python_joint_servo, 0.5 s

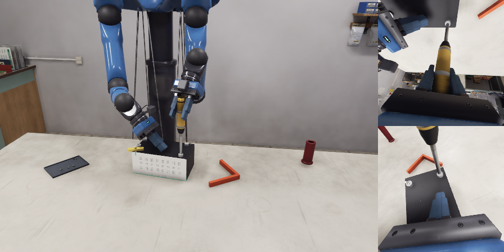R joints -24 23 78 35 -73 127, 574 141 115, 20 69 -70, 96 -27 1, 0. L joints 6 20 116 17 -99 -18, 617 209 266, 60 -22 -77, 35 94 0, 34. Torso joints 657. Base. Camera 1505 341 609, -91 -10 -39, -11 99 1
right.servo_j([-0.422, 0.408, 1.368, 0.614, -1.270, 2.222])
right.gripper.move(0.000)
left.servo_j([0.108, 0.351, 2.032, 0.289, -1.731, -0.316])
left.gripper.move(0.034)
torso.move(0.657)
base.move(0.000, 0.000, 0.000)

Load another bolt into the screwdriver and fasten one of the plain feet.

right.servo_j([-0.424, 0.409, 1.356, 0.611, -1.264, 2.220])
left.servo_j([0.100, 0.354, 2.024, 0.284, -1.727, -0.311])
left.gripper.move(0.024)
